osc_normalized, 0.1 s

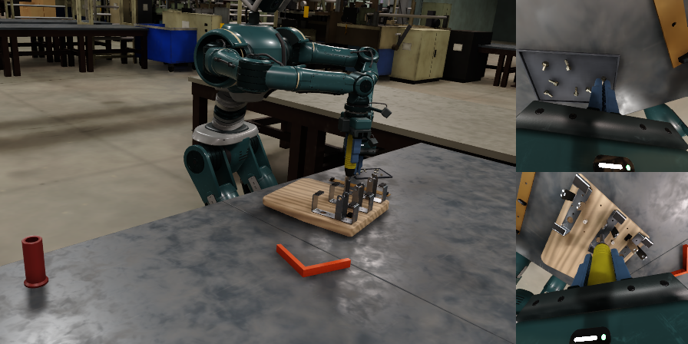R 506 -192 943, 1 1 -100, 72 -70 0, 33. L 397 184 775, 0 0 -100, -79 -61 0, 3. Base. Camera 979 -1503 1353, -48 81 -33, 85 53 5

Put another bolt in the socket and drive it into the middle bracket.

[0.000, 0.000, -0.005, 0.000, 0.000, 0.000, 1.00, 0.000, 0.000, 0.000, 0.000, 0.000, 0.000, 1.00, 0.000, 0.000, 0.000]
